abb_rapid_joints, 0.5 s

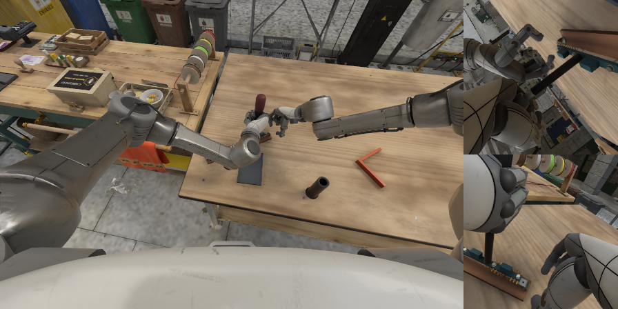R joints 68 56 -109 94 20 -10 92, 650 -187 38, -11 23 -97, 90 43 0, 21, tips 15 25 122, 17 77 123, 7 47 80, -11 44 71. L joints 66 17 -108 86 -25 -79 33, 669 -66 137, 92 39 -8, -38 92 10, 0, tips 23 -67 113, 22 -45 68, 6 -43 69, -11 -41 63. Torso joints 757. Base. Head 0 58. Camera 125 -2 680, 53 0 -85, 0 -100 0
T_ROB_R: MoveAbsJ [67.6,56.0,-109.4,93.5,20.1,-10.1,91.6], vmax, fine, tool0;
T_ROB_R: g_MoveTo 20.8;
T_ROB_R: Set_thumb [15.5,25.0,122.1];
T_ROB_R: Set_index [17.3,76.7,123.2];
T_ROB_R: Set_middle [6.8,47.2,79.9];
T_ROB_R: Set_ring [-10.9,43.6,71.1];
T_ROB_L: MoveAbsJ [66.0,17.0,-108.3,86.2,-25.4,-78.6,33.0], vmax, fine, tool0;
T_ROB_L: g_MoveTo 0.0;
T_ROB_L: Set_thumb [23.2,-67.2,113.4];
T_ROB_L: Set_index [22.0,-45.1,68.3];
T_ROB_L: Set_middle [5.9,-43.5,69.0];
T_ROB_L: Set_ring [-10.5,-40.5,62.9];
Set_torso [756.7];
Set_base [0.0,0.0,0.0];
Set_head [0.0,58.1];

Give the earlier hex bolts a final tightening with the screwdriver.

T_ROB_R: g_MoveTo 20.7;
T_ROB_R: Set_thumb [15.5,25.3,122.1];
T_ROB_R: Set_index [17.0,76.9,123.0];
T_ROB_R: Set_middle [6.9,46.9,79.3];
T_ROB_R: Set_ring [-10.9,43.8,71.3];
T_ROB_L: MoveAbsJ [65.9,16.9,-108.5,85.8,-25.6,-78.7,32.9], vmax, fine, tool0;
T_ROB_L: Set_thumb [24.6,-71.7,110.6];
T_ROB_L: Set_index [22.3,-48.1,65.2];
T_ROB_L: Set_middle [5.9,-48.1,66.2];
T_ROB_L: Set_ring [-11.7,-46.3,59.4];
Set_base [0.0,0.2,0.0];
